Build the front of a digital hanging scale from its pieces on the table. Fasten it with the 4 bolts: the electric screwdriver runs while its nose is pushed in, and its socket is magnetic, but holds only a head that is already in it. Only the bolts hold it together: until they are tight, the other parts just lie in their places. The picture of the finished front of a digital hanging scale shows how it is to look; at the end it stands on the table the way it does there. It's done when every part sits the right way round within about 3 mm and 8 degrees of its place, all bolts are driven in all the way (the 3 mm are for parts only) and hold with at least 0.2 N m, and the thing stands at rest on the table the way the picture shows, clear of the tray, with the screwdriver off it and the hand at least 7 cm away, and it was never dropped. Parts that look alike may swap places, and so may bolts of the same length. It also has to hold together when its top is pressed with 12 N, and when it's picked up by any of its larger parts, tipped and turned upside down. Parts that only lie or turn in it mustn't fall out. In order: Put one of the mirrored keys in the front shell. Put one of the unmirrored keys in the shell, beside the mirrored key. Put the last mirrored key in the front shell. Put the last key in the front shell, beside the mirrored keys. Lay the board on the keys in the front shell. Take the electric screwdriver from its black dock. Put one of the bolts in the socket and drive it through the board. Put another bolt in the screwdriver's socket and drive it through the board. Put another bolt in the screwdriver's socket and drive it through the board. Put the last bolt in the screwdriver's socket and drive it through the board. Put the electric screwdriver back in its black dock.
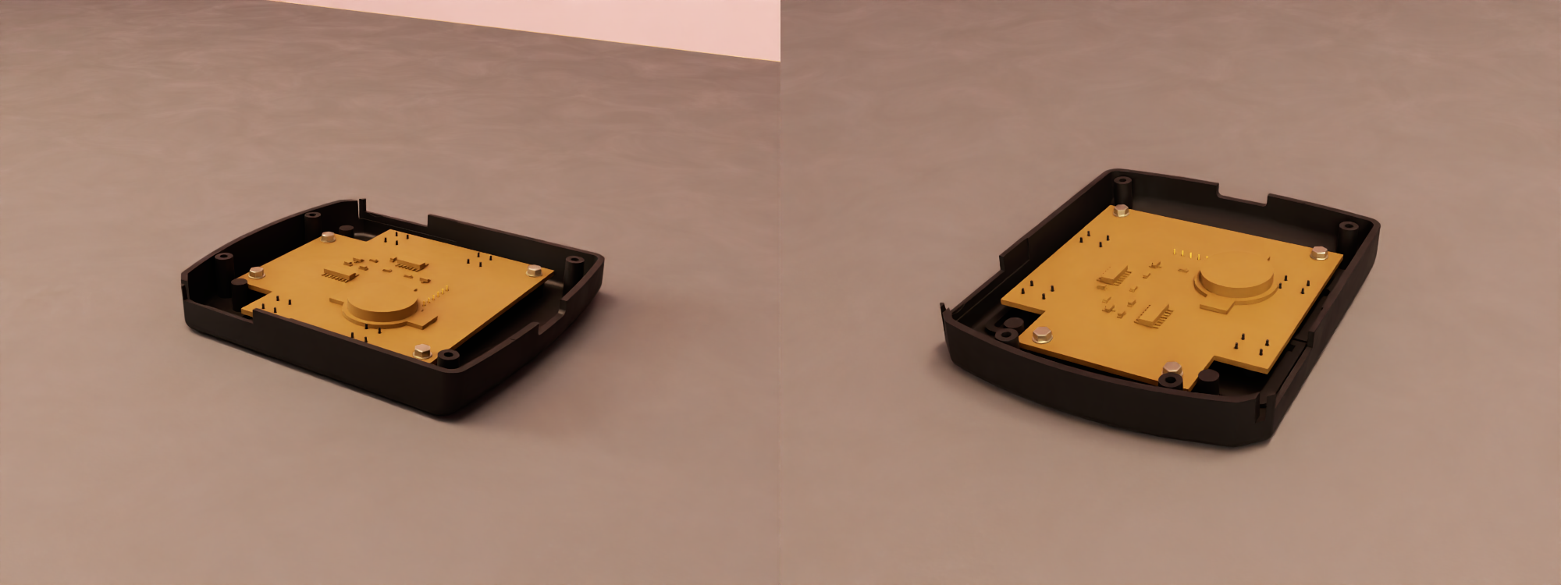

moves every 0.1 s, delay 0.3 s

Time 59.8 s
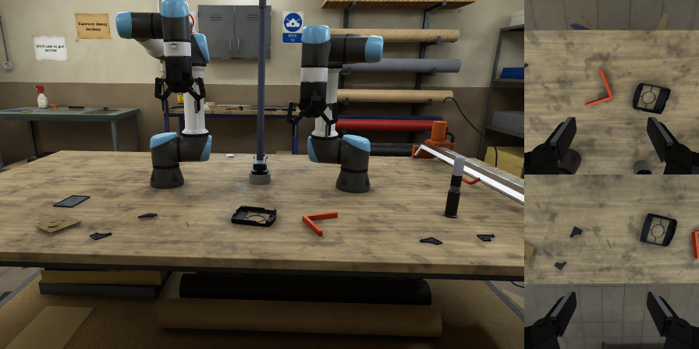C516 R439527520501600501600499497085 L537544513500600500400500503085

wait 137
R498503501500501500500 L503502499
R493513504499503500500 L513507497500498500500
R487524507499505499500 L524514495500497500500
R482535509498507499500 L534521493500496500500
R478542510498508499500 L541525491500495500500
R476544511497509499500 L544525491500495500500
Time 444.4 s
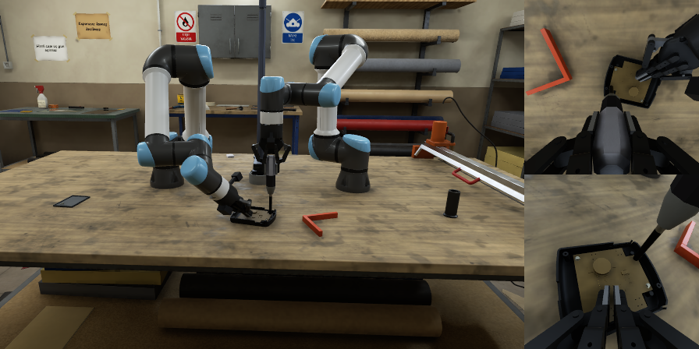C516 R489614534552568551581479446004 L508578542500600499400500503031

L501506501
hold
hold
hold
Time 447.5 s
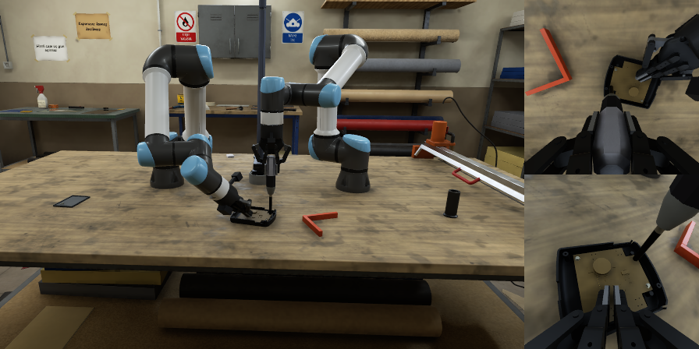C516 R489614534552568551581479446004 L508578542500600499400500503031

hold
hold
hold
hold
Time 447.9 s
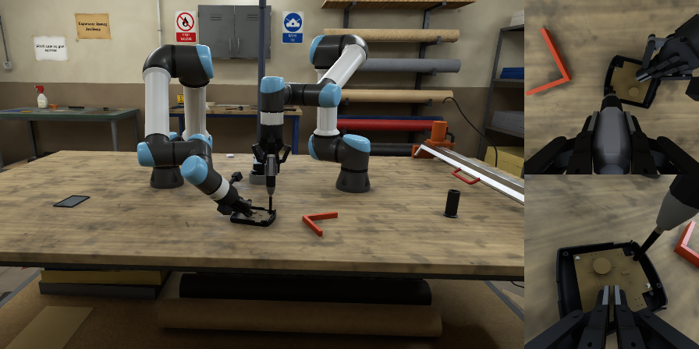C516 R489614534552568551581479446004 L508578542500600499400500503031

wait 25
L500504501
L500501501
L500497501
L500493501
L500489500
L500484500
R500503501 L499482500
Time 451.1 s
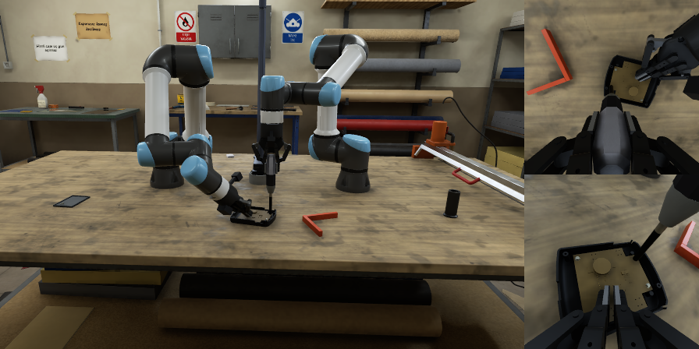C516 R489614534552568552581479446004 L508577542500600499400500503031

R500502500 L498480500
R500500500 L490480504500497500500
R499498500 L480485510500492500500
R499495500 L470489515500489500500
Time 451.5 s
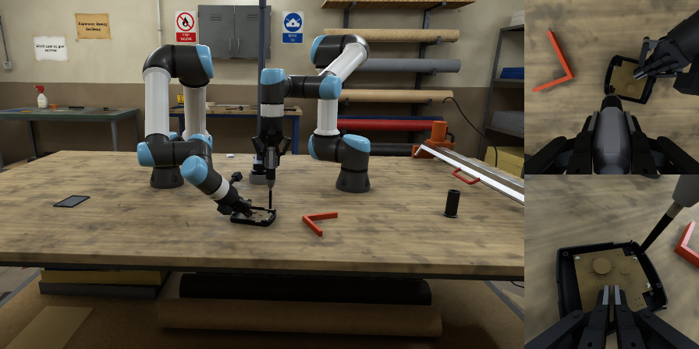C516 R489614534552568552581479446004 L508571543500600499400500503031

R500492500 L462490519500487500500
R499486500 L459490521501486500500
R496480501 L458490520501486501500
R485481503497501500500 L458490520500486501500
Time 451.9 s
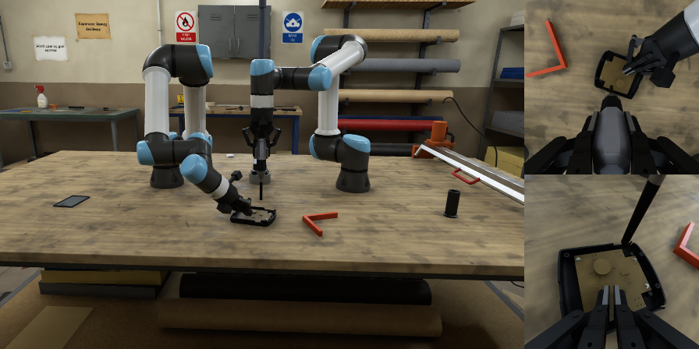C516 R488612534552568551581479446004 L497564547500600499400500490031

R471490506494504501500 L459491521500485501500
R460497507492505502500 L463492520500487501500
R454500507491505502500 L468493516500489501500
R451499507490506503500 L476495512501492500500
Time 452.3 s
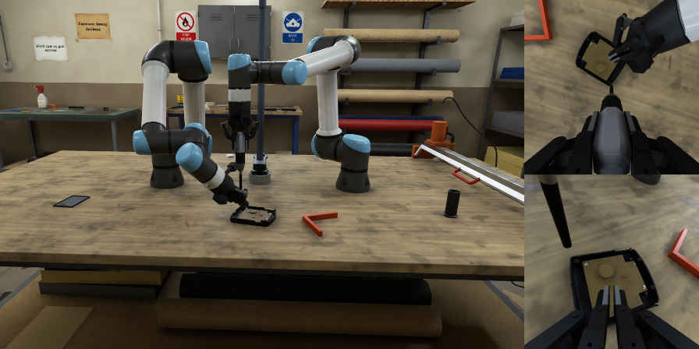C516 R484605535553570548580477445004 L479561556501600499405500469031

R450499508490506504500 L484496509501494500500
R450499509490506505500 L491497505500496501500
R449501510491506505500 L496498502
R449501510491506506500
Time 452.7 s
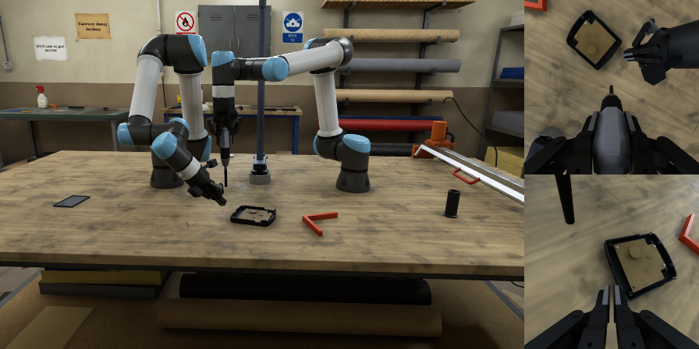C516 R463605538554577533576471442004 L466558563501600499411500454031

R448500509491506507500
R448499509492506507500
R450499508493506507500
R450499506493506508500
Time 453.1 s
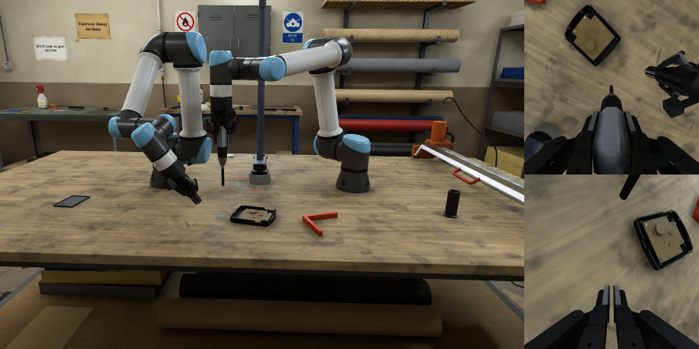C516 R440605542551584515572467439004 L464558563500600499412500452031

R449501503493506509505
R449502500494506509500
R448502497495506509500
R447502495495506509500
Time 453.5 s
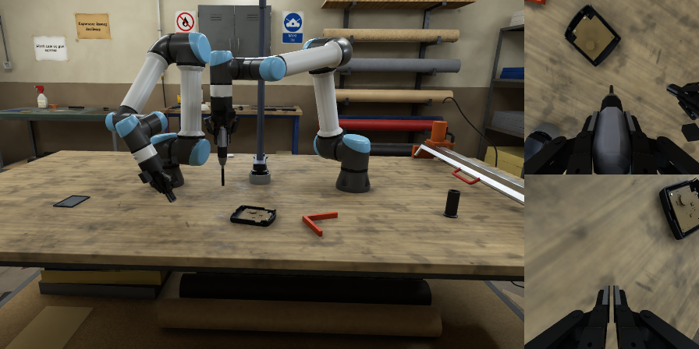C516 R418605544544590500569466436004 L464558563500600499412500452031

R447501494495507509500
R446500495496507510500
R446499495497506510500
R446499497497506509500
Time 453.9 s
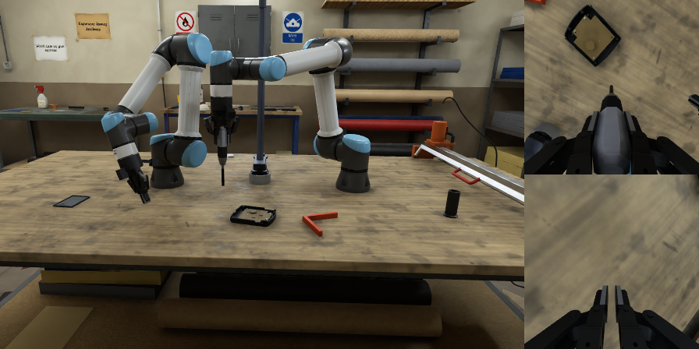C516 R395606543533594488566468432009 L464558563500600499412499452031

R447500500497507509500
R448500503497507510500
R449500506498507510500
R447500508499507510500
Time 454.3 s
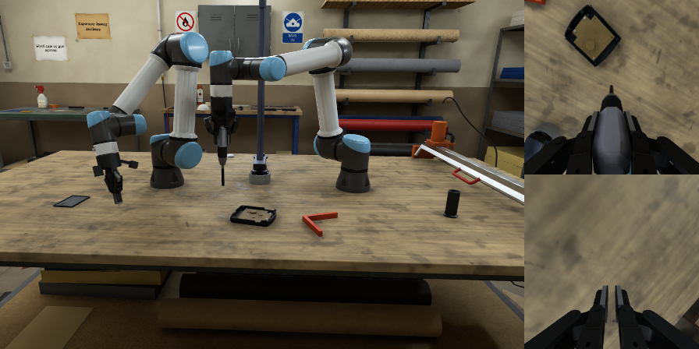C516 R372606541519596480563473427009 L464558563500600499412499452031

R446501508499508510500
R446501510499508511500
R448501514500508511500
R449499517500508511500
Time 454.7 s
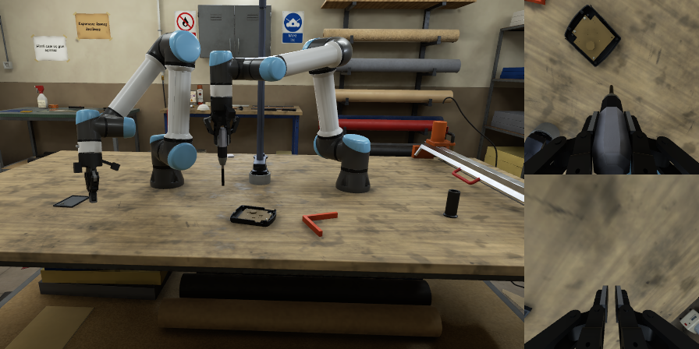C516 R349606543503597476558478422009 L464558563500600499412499452031

R448498519501509511500
R451498522502509511500
R454498527502510512500
R461499528503510511500
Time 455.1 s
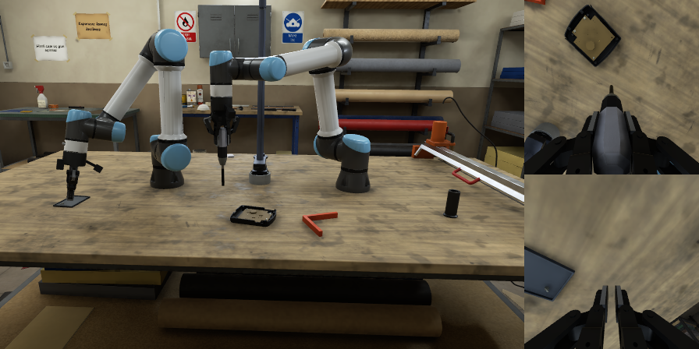C516 R326606549486596476551486415009 L464558563500600499412499452031

R470501525503509510500
R479505518502507508500
R489511510
R495510504
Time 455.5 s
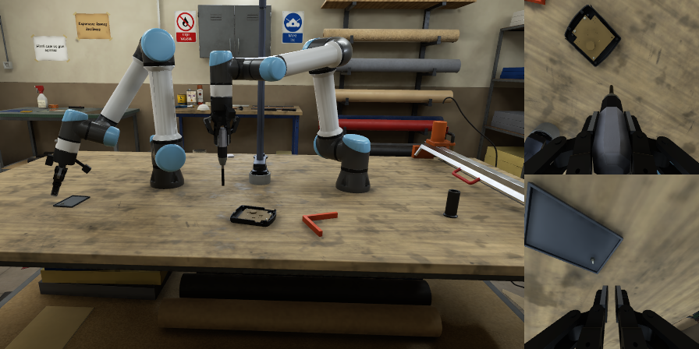C516 R307605560468593482540496408009 L464558563500600499412499452031

hold
hold
hold
R500501500
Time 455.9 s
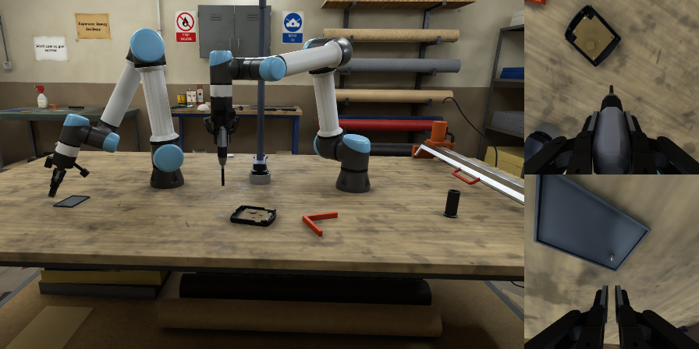C516 R303609564463592484536498407009 L464558563500600499412500452031

hold
R500500500
hold
hold
hold
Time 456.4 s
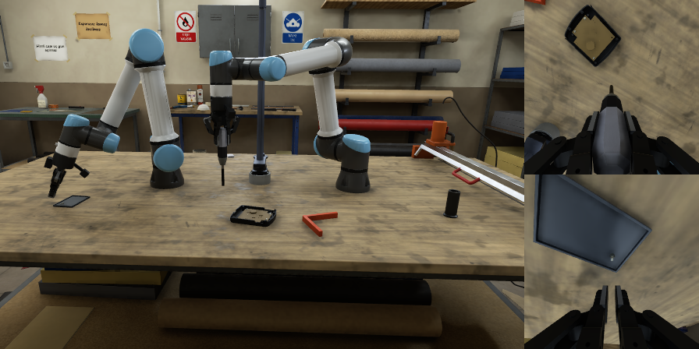C516 R303609564463592484536499407009 L464558563500600499412500452031

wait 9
R504504501
R510510503
R511511504500501500500
R509510503
R505509502
R502508501
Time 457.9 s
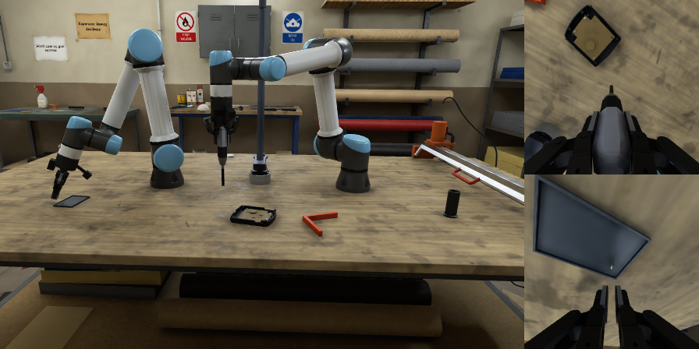C516 R306611565463592484536499407009 L464558563500600499412500452031

R500507500
R499506500
R500504500
R500504500
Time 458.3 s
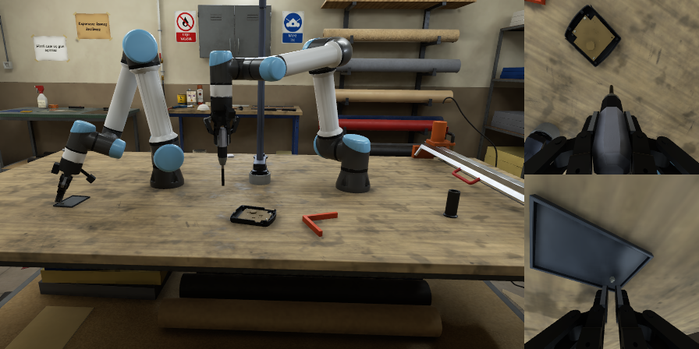C516 R307615566463592485535499406009 L464558563500600499412500452031

hold
R500502500500500500503
R500502500500500500503
R500502500500500500503
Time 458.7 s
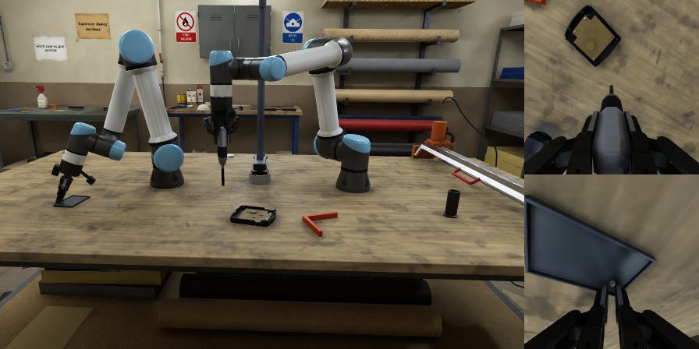C516 R307616566463592485535499406009 L464558563500600499412500452031

R500502500500500500495
hold
hold
R500502499500500500497
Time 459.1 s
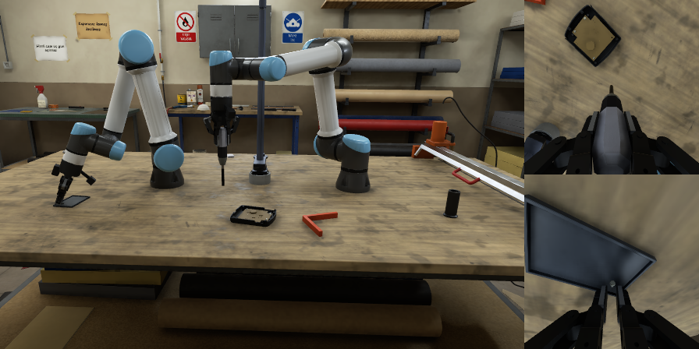C516 R307616566462591485535499406012 L464558563500600499412500452031

hold
hold
hold
hold
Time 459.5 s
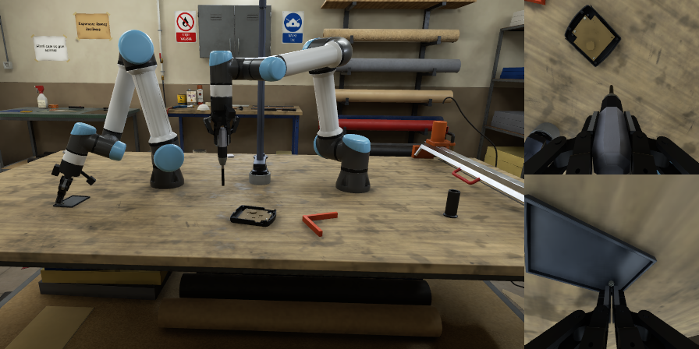C516 R307617566462591485535499406002 L464558563500600499412500452031

hold
R500496499
R501488499
R501484500
R500486500
R500492500
R500497500
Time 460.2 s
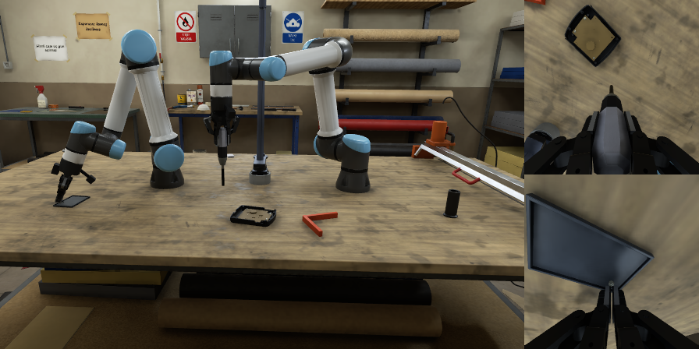C516 R307614566462591485535499406001 L464558563500600499412500452031

hold
hold
hold
hold
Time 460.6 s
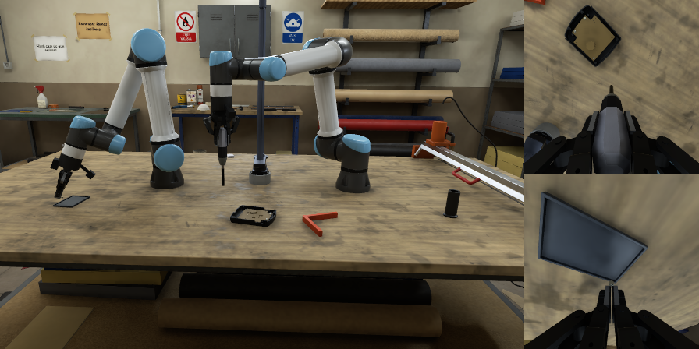C516 R308610566462591485535499406001 L464558563500600499412500452031

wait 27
R501499499500500499500 L499498498
R506496496500499497500 L492495491
R514493491499497495500 L485492483
R526494483497495490500 L482495479
R537497476496493485500 L483500481
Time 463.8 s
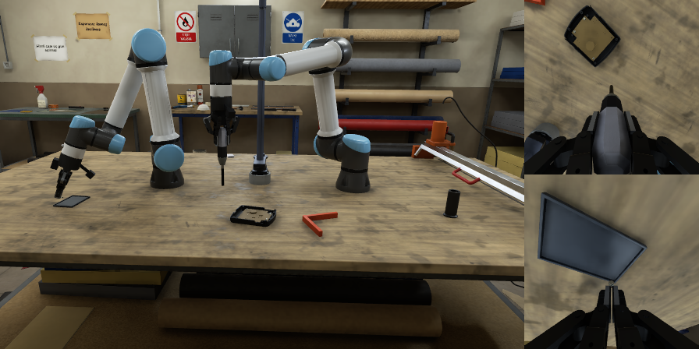C516 R308610565464592485535498406001 L464557563500600499412499452031

R544499474497493483500 L490508489
R547499476499494483500 L497512496
R547499479500494484500 L500509499
R548500482500494484500
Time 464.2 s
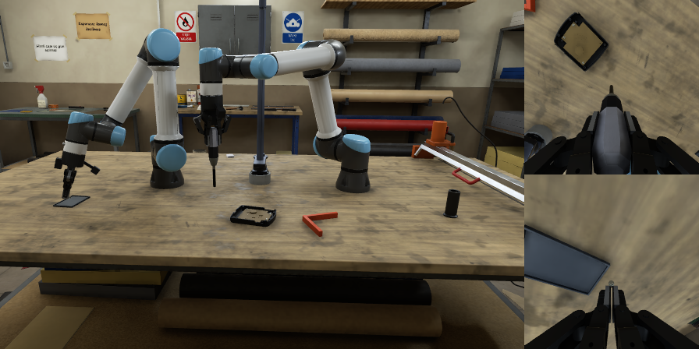C516 R321608557481596479542489410001 L457557554501600499412500452031

R550500486500495485500
R553499490501496485500
R552500493502496486500
R551501495503496487500
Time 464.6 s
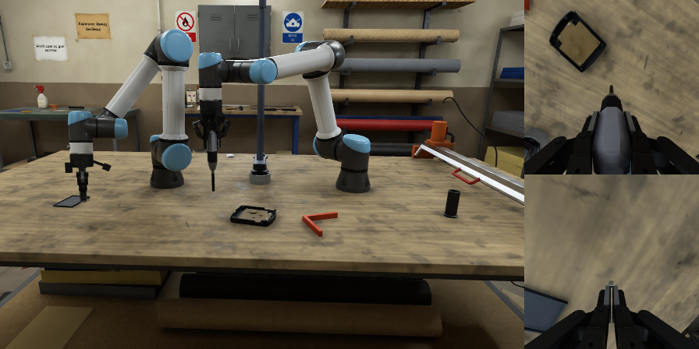C516 R342608549505598479545479413001 L457560554500600499412500452031

R550501497503496487500
R551500499504496487500
R551500502505497488500
R551500504506497488500
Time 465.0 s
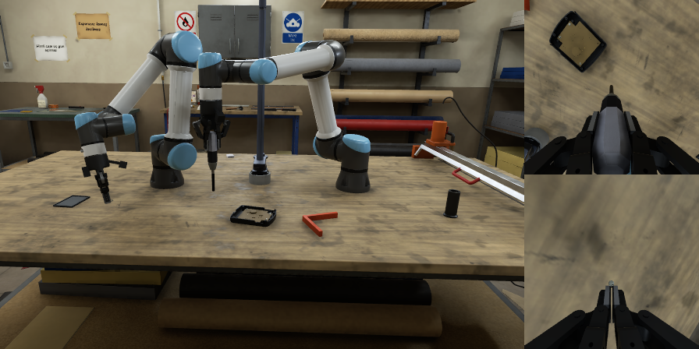C516 R365608547524596484546474415001 L457560554500600499412500452031

R551499506506497488500
R551499507506497488500
R551499509508497488500
R552499510509498488500
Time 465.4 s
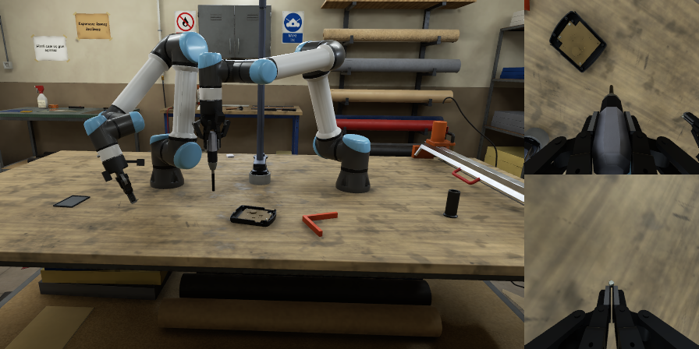C516 R387608548541591493545473415001 L457560554500600499412500452031

R551499508510498488500
R550499506510497489500
R549499501511497489500
R549499497512498489500
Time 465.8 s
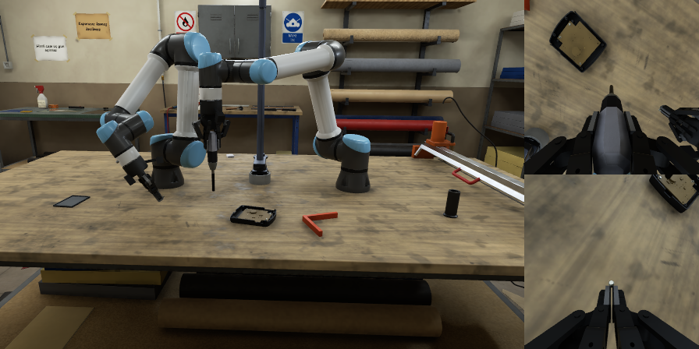C516 R410607553555583506544477413001 L457560554500600499412500452031

R549499495513498490500
R549500494513498492500
R544501495512499493500
R538501496510499494500
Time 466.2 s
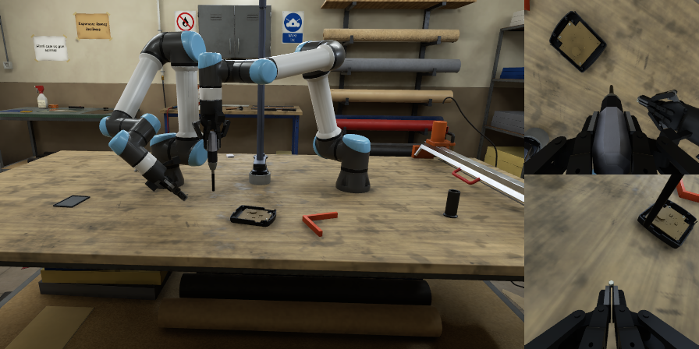C516 R432607553566572522545486412001 L457560554500600499412500452031

R529500496507499495500
R519499497505500496500
R509499499
hold
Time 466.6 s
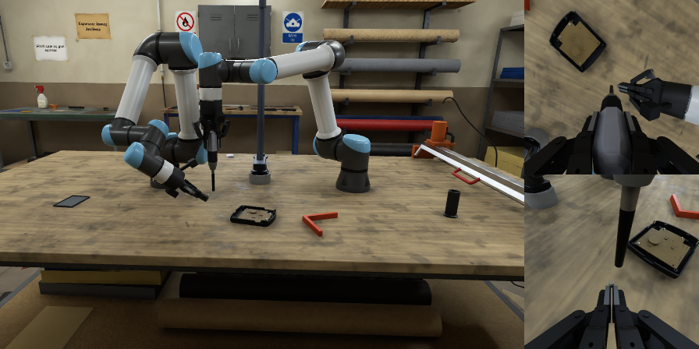C516 R450607552570562536547498412001 L457560554500600499412500452031

hold
hold
hold
R500500500
hold
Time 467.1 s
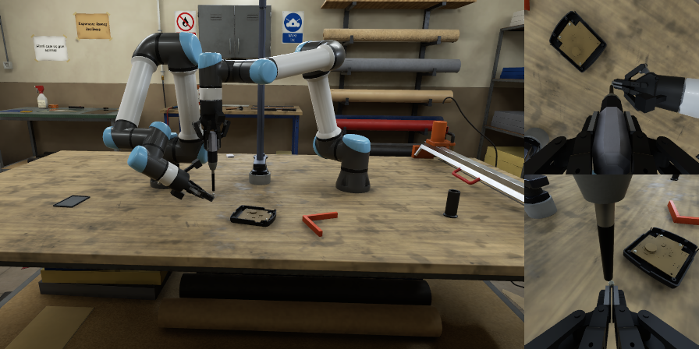C516 R453606551572559538547500412001 L457560554500600499412500452031

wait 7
L499501499
L498503497500500499500
L498503497
L500502499
L500501500
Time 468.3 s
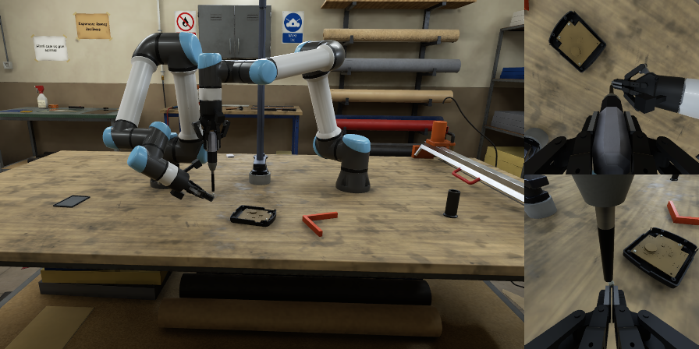C516 R453606551572559538547499412001 L456561554500600499412500452031

L500501499
L500501500
L500500500
hold
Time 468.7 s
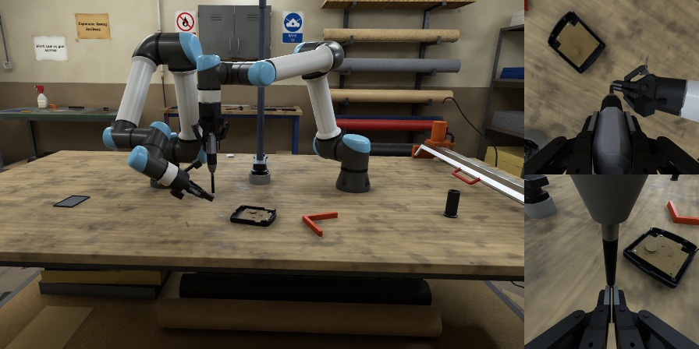C516 R453606551572559538547499412001 L456562553501600499412500452031

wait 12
L501498500500500501500
L502498500
hold
hold
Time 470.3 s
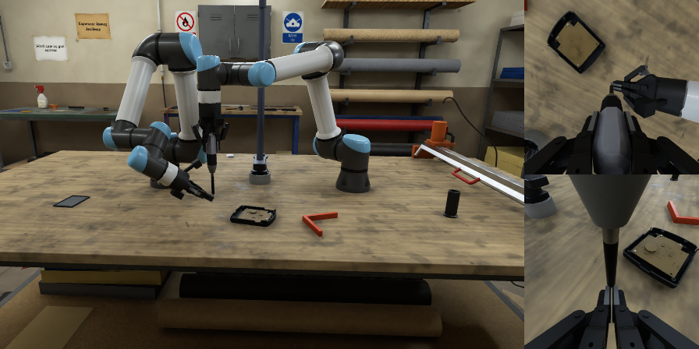C516 R453606551572559538547499412001 L456562553501600499412500452031

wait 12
L500500500
hold
L500500500
L500500500
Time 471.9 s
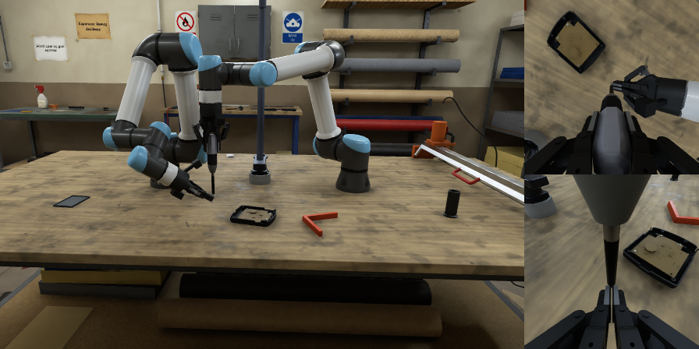C516 R453606551572559538547499412001 L457562553500600499412500452031

hold
L500501500
hold
L500500500
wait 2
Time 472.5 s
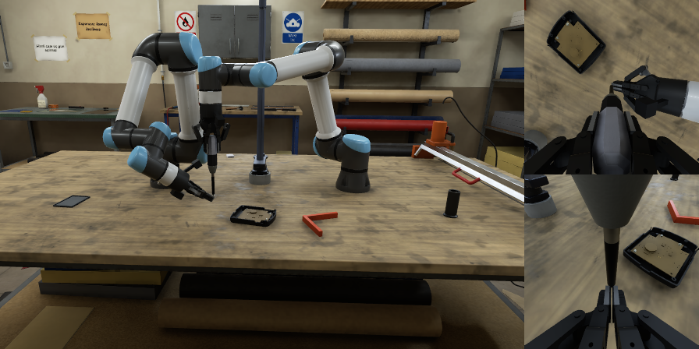C516 R453606551572559538547500412001 L457563553500600499412500452031

hold
L500499500500507500500
L500500500500518500500
L499500500500526500500
L499500500500527500500
L500500500500527500500
L500500500500528501500
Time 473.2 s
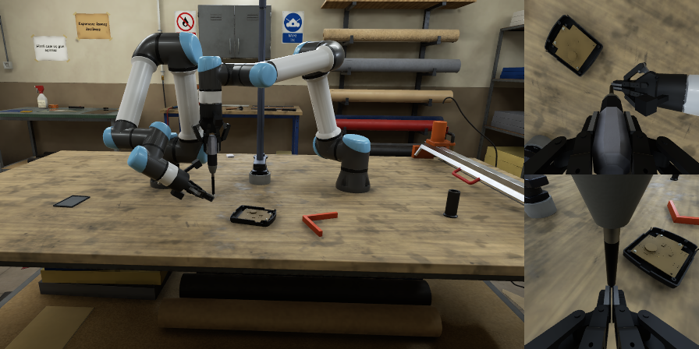C516 R453606551572559537547499412001 L457563553500600499407500464031

L500499499500527501500
L499499500500527500500
L499500500500527500500
L500500500500527500500
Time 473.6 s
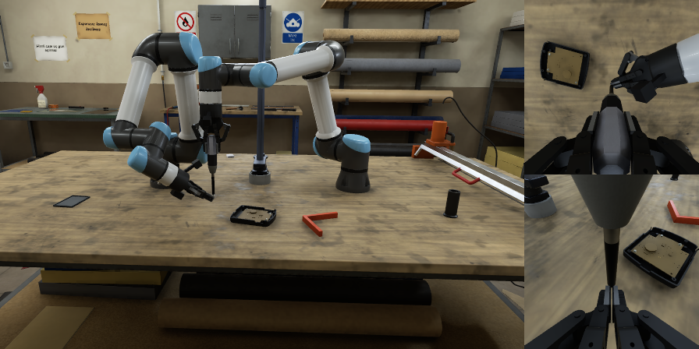C516 R453606551572559538547499412001 L456563553500600499400500506031

L500499500500527501500
L500499500500527500500
L499499500500519500500
L500499500500508500500
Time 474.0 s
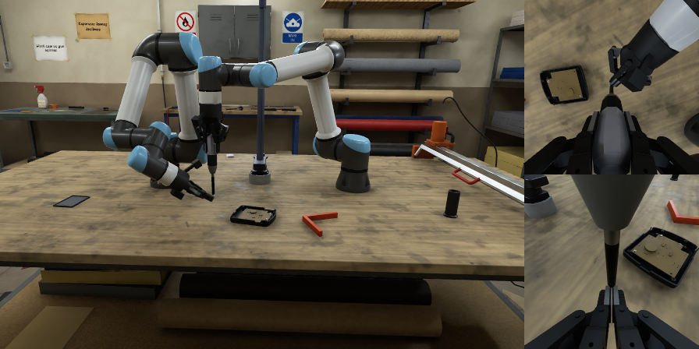C516 R453606551572559537547499412001 L456563553499600499411500546031

L500499500
hold
hold
hold
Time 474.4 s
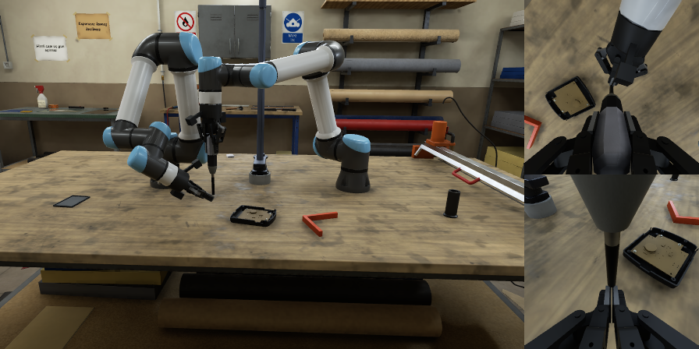C516 R453606551572559537547499412001 L456563553499600500427500569031

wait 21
R500501500500500500506
hold
R500500500500500500503
hold
hold
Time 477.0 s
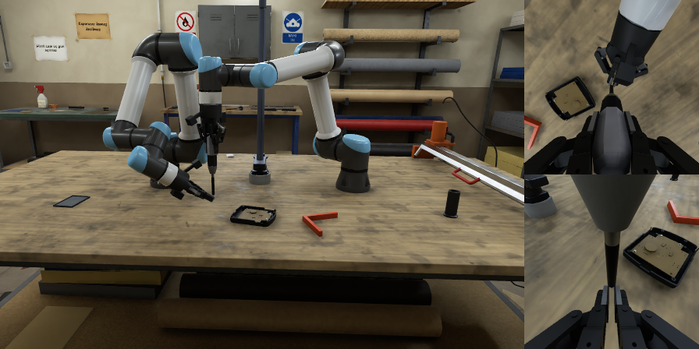C516 R453606551572559538547499412007 L456563553499600500427500569031

R499499499
R498498498
R495495497
R493493497 L501499500
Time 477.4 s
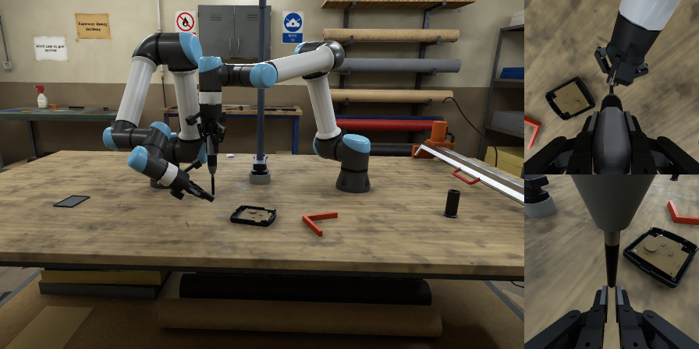C516 R453606551572559538547500412009 L456563553499600499427500569031

R503495493501494501500 L508500504500499500500
R517500489503486503500 L519501508500496500500
R529502485503478504500 L530502513500494500500
R538502481504472505503 L538502515500492500500
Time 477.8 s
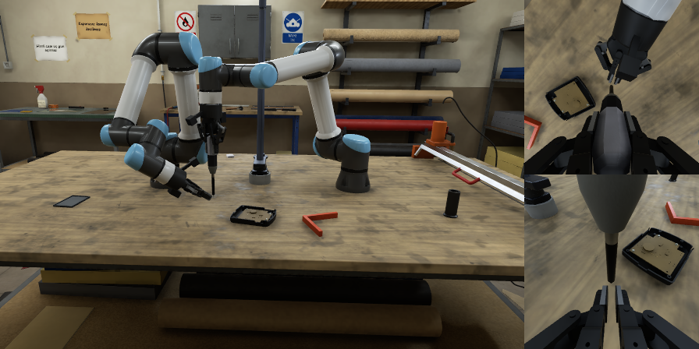C516 R451604550571559538548500412009 L457563553499600499427500569031

R542503478504469506503 L543502511500489500500
R543504477504468505497 L545503503500486500500
R544504478505468505500 L535503485501484499500
R544503479505468505500 L521503466501484499500
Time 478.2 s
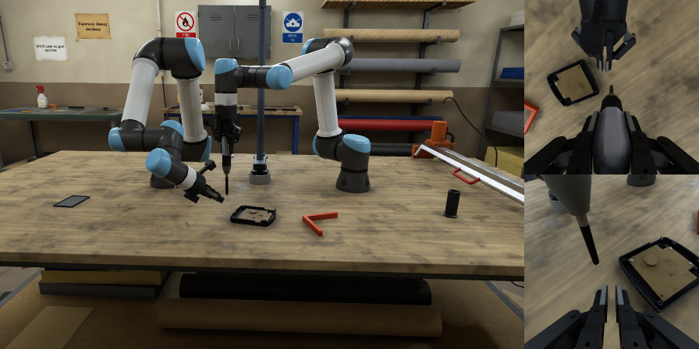C516 R465605543548561563575508435013 L471565559499600499420499560031

R538503482504471504500 L505502457501486499500
R530505485504475503500 L495501456499489500500
R518509490503485502500 L490501462499492500500
R509513495 L490503468499494500500
